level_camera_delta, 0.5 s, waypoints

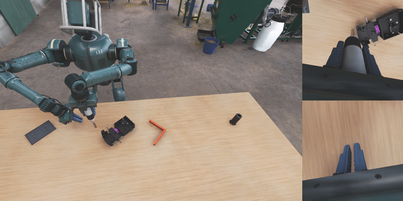R -400 792 502, 48 86 15, 21 5 -98, 8. L -277 614 431, 0 100 1, 99 0 14, 37. Base. Camera 863, 5 75 65, 100 -6 0

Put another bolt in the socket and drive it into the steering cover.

R383510479493506529505 L478499489499500500463
